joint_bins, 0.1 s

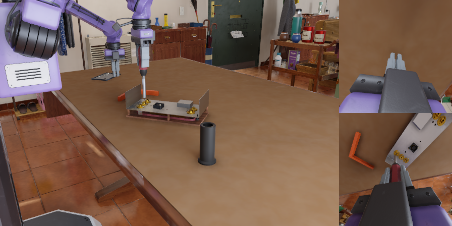R joints 159 -6 27 108 11 -60 49, 436 -59 940, 0 0 -100, -4 -100 0, 28. L joints 139 57 20 107 -51 -70 -52, 470 363 813, -1 -2 -100, -99 17 1, 7. Torso joints 662. Base. Camera -7 -1072 1155, 45 82 -35, 88 -48 -2

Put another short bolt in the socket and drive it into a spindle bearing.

128 128 128 128 128 128 128 0 122 134 133 117 141 116 95 23 128 128 128 128
